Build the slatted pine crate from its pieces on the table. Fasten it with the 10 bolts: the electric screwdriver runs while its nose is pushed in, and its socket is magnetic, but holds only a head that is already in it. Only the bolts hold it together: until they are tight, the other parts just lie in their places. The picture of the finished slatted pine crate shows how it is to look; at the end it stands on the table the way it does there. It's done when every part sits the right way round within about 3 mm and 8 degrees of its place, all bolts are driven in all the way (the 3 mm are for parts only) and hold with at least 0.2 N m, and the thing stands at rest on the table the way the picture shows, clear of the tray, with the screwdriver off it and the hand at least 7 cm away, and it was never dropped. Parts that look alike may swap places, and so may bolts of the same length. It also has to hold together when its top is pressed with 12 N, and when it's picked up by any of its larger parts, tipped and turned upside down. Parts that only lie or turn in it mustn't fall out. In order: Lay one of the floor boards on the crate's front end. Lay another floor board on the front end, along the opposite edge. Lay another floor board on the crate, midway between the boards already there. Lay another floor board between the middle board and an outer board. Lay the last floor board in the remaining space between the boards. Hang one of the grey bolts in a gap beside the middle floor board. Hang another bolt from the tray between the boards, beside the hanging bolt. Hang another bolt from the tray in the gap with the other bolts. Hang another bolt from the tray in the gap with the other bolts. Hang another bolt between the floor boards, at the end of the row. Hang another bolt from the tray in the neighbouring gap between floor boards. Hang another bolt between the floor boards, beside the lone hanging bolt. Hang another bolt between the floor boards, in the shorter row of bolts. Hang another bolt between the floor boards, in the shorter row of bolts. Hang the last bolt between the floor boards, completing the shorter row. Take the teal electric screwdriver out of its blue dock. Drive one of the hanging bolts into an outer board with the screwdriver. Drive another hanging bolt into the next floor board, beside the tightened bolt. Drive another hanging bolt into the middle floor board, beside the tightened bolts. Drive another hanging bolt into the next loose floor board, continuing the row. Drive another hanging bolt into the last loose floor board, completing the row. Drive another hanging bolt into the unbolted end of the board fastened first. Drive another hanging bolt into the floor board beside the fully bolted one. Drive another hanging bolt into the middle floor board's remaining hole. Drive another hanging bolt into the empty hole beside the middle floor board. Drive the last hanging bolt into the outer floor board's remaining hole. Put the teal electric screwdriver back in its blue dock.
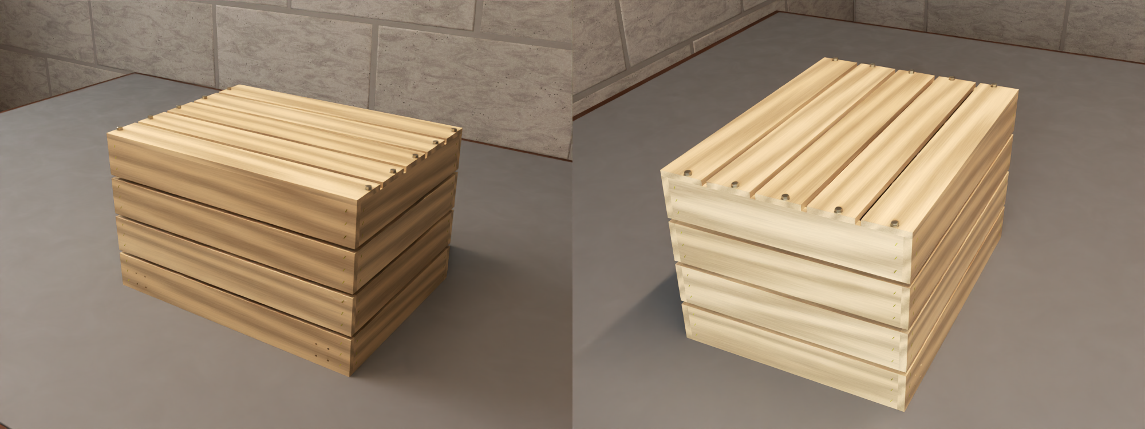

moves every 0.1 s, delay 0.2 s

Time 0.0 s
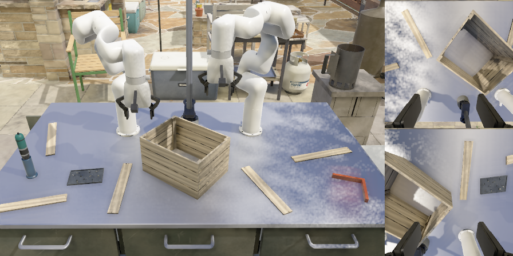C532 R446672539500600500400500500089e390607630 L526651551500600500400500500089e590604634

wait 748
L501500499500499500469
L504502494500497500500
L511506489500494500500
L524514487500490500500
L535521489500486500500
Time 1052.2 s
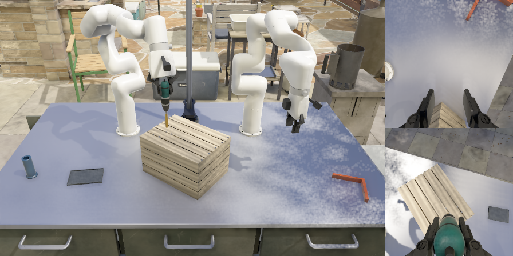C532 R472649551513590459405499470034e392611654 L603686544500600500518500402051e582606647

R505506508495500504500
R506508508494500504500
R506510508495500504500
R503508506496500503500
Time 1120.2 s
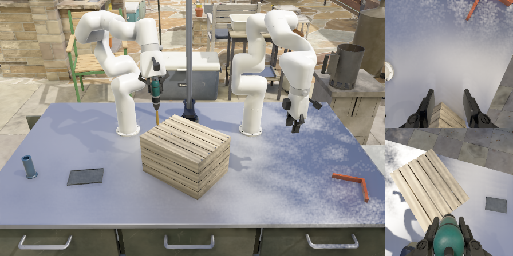C532 R461655566512590458404499470034e380622666 L603686544500600500518500402051e582606647

hold
hold
R500507500
R500508500
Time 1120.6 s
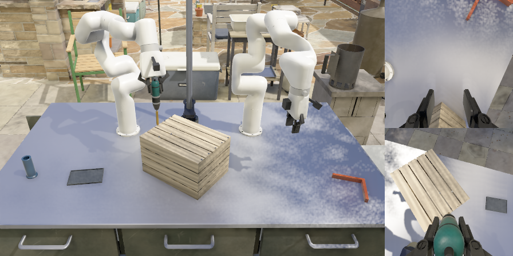C532 R461655566513590458404500470034e380623666 L603686544500600500518500402051e582606647

hold
hold
hold
hold
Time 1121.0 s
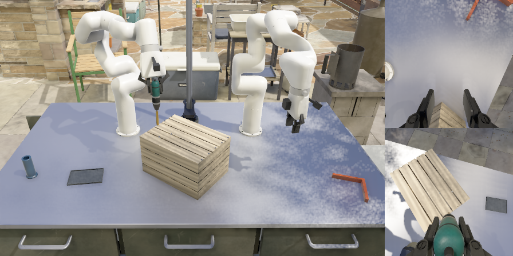C532 R461655566512590458404499470034e380623666 L603686544500600500518500402051e582606647

hold
hold
hold
R500507500
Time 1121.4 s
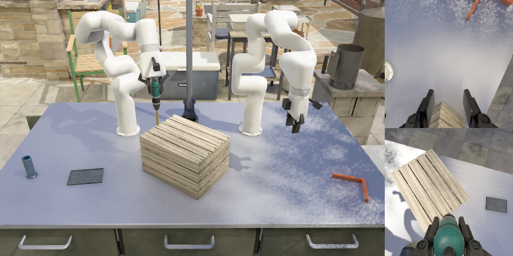C532 R461655566512590458404499470034e380623666 L603686544500600500518500402051e582606647

hold
R500508500
hold
R499507500
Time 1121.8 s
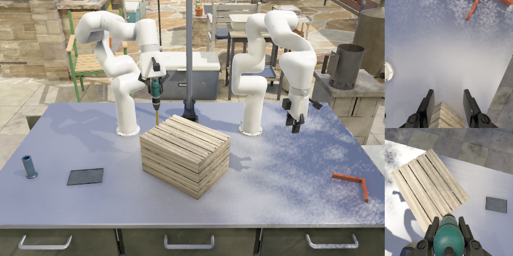C532 R461655566512590458404499470034e380623666 L603686544500600500518500402051e582606647

hold
R499507500
hold
R499508500
